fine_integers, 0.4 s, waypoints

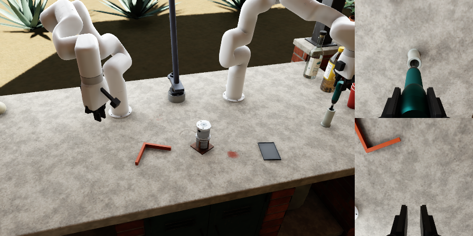R 431 -411 270, 0 0 -100, 72 -69 0, 17. L 413 691 242, 1 2 -100, 100 2 1, 34. Camera 1367 -335 930, -77 19 -61, 24 97 0
43054,-41109,27021,-28862,-12384,35,1700,41289,69144,24217,-21955,-22405,-302,3383

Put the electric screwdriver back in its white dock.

43054,-41120,27025,-28802,-12508,-39,1700,41316,69239,20390,-21900,-22351,-248,17
